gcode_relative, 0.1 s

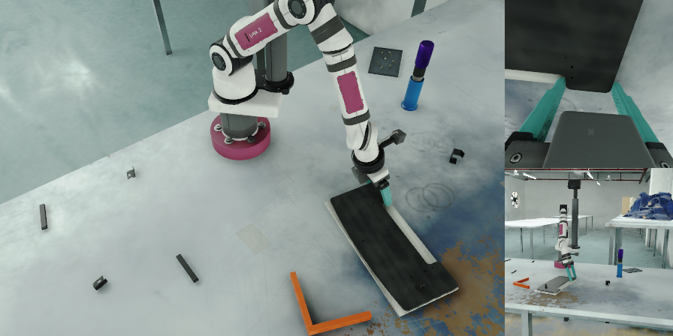R 142 385 23, -20 29 -94, -81 -58 -1, 65. Camera 812 264 857, -63 -18 -76, -21 98 -6

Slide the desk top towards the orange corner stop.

G91 G1 X-1.7 Y-13.7 Z0.0 A0.1 B0.1 C2.8 S55.5
